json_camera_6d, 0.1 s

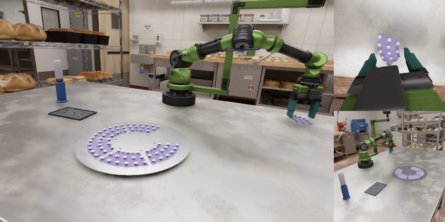R 566 14 833, -5 95 31, -100 -6 2, 80. Camera 263, 5 -95 -30
{"arm": {"position": [0.566, 0.014, 0.833], "rotation": [-0.034, 0.305, -0.952, -0.998, -0.061, 0.017], "gripper": 0.080}}

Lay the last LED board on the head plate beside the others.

{"arm": {"position": [0.566, 0.024, 0.836], "rotation": [-0.015, 0.307, -0.952, -0.998, -0.055, -0.002], "gripper": 0.080}}
